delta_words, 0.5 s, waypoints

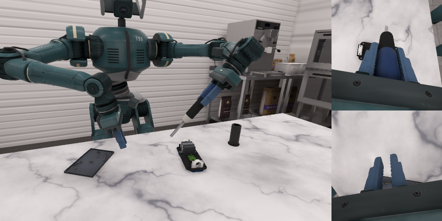R -133 303 568, 28 95 11, 14 8 -99, 14. L 129 152 597, -62 78 -4, -11 -4 99, 31. Base. Camera 373, 1 31 95, 100 -4 0

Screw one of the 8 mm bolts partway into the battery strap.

R left 111 down 22 near 18 tipnear 5 cw 8 tipleft 16 L left 1 tipaway 0 close 30 B500500500
